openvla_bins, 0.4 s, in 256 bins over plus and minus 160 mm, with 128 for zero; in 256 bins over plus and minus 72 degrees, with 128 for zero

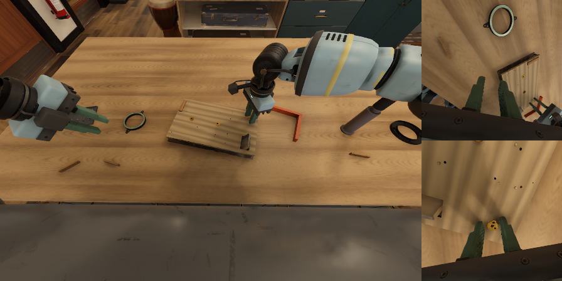R 147 -87 550, -1 52 85, -28 -82 49, 27. L -283 -41 370, 32 19 93, 62 -78 -5, 24. Base. Camera 472, 0 -51 -86

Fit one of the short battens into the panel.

130 120 111 128 128 128 62 128 128 128 128 128 128 56 128 128 128
